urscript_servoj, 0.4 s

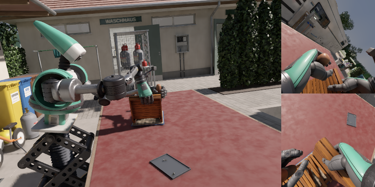R joints 101 24 -82 95 74 -101 156, 546 -12 158, 16 47 -87, 16 -88 -45, 0, tips 27 44 122, 20 56 121, 4 46 123, -11 46 119, -28 51 108. L joints 49 26 -28 81 116 -47 19, 618 27 207, -23 -97 1, -97 23 -1, 17, tips 15 -30 124, 21 -62 125, 4 -62 125, -13 -63 121, -28 -65 109. Torso joints 180. Base. Camera 358 -1144 481, 12 97 -22, 99 -14 -9
servoj([1.7577, 0.4138, -1.4373, 1.6532, 1.2933, -1.7621, 2.7166]) # right
rq_move(255) # right
set_thumb([0.027, 0.044, 0.122]) # right
set_index([0.020, 0.056, 0.121]) # right
set_middle([0.004, 0.046, 0.123]) # right
set_ring([-0.011, 0.046, 0.119]) # right
set_little([-0.028, 0.051, 0.108]) # right
servoj([0.8569, 0.4617, -0.4944, 1.4055, 2.0205, -0.8158, 0.3265]) # left
rq_move(210) # left
set_thumb([0.015, -0.030, 0.124]) # left
set_index([0.021, -0.062, 0.125]) # left
set_middle([0.004, -0.062, 0.125]) # left
set_ring([-0.013, -0.063, 0.121]) # left
set_little([-0.028, -0.065, 0.109]) # left
set_torso([0.180])
set_base([0.000, 0.000, 0.0000])

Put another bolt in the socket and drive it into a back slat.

servoj([1.7436, 0.4319, -1.4452, 1.6746, 1.2747, -1.7460, 2.7173]) # right
set_thumb([0.022, 0.081, 0.099]) # right
set_index([0.020, 0.043, 0.117]) # right
set_middle([0.006, 0.036, 0.118]) # right
servoj([0.8575, 0.4631, -0.4978, 1.4091, 2.0182, -0.8122, 0.3376]) # left
rq_move(223) # left
set_thumb([0.015, -0.031, 0.124]) # left
set_index([0.021, -0.062, 0.126]) # left
set_ring([-0.012, -0.063, 0.121]) # left
set_little([-0.027, -0.066, 0.109]) # left
set_base([0.000, 0.000, -0.0001])
